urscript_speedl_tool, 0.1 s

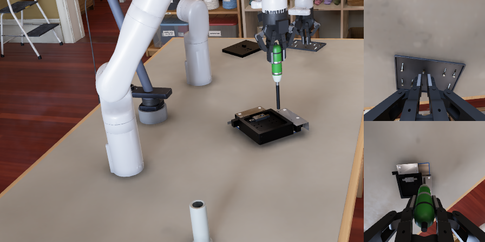R 220 612 1629, -1 100 0, 95 1 33, 31. L 441 811 2308, 6 99 10, -87 0 50, 10. Camera 851, -5 44 90, 99 12 0

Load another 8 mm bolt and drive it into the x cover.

speedl(in_tool([-0.001, 0.001, 0.016, 0.00, 0.00, 0.00]), a=5) # right
rq_move(254) # right
speedl(in_tool([0.000, 0.000, 0.000, 0.00, 0.00, 0.00]), a=5) # left
rq_move(225) # left
